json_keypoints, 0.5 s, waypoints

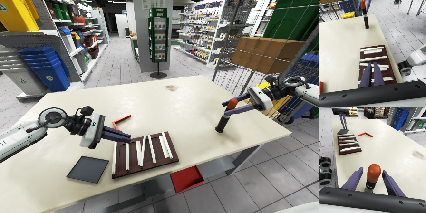R 489 -495 171, 41 66 -63, 85 -52 1, 70. L 470 35 130, -2 -74 -67, -100 2 0, 8. Base. Head -16 38. Camera 153 -24 538, 76 -22 -61, -27 -96 0
{"right": {"points": [439.9, -573.7, 246.9, 450.5, -471.2, 170.5, 527.6, -518.5, 171.2]}, "left": {"points": [472.7, 124.5, 210.4, 456.3, 35.7, 130.2, 484.4, 35.0, 130.1]}, "base": [0.0, 0.0, 0.000], "head": [-0.278, 0.662]}

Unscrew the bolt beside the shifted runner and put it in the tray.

{"right": {"points": [404.7, -628.6, 300.5, 415.3, -526.2, 224.1, 492.4, -573.5, 224.8]}, "left": {"points": [472.8, 124.4, 210.6, 455.8, 35.7, 130.2, 484.9, 35.0, 130.1]}, "base": [0.0, -0.1, 0.000]}
